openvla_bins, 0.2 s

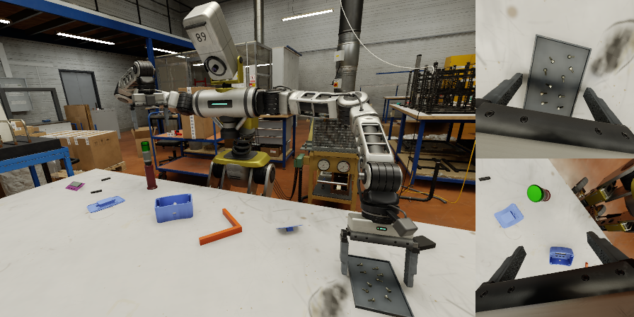R -349 -139 904, 5 96 28, 83 -19 53, 110. L 296 247 477, -3 100 5, -95 -4 31, 110. Base. Camera 406, -5 -96 -28

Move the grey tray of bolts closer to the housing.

128 128 128 128 128 128 255 129 131 128 128 128 128 255 128 128 128
